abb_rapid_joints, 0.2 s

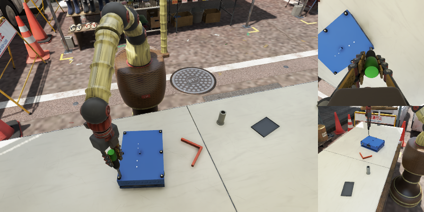R joints 16 47 9 58 0 65 -63, 775 -214 266, 1 0 -100, 73 -69 1, 30. Torso joints 267. Base. Camera 1221 -98 961, -70 13 -70, 22 98 -4
MoveAbsJ [16.0,46.8,9.4,58.2,0.3,65.0,-62.7], vmax, fine, tool0;
g_MoveTo 30.0;
Set_torso [267.4];
Set_base [0.0,0.0,0.0];

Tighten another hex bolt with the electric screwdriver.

MoveAbsJ [16.1,46.9,9.4,58.1,0.4,64.6,-62.8], vmax, fine, tool0;
g_MoveTo 0.0;
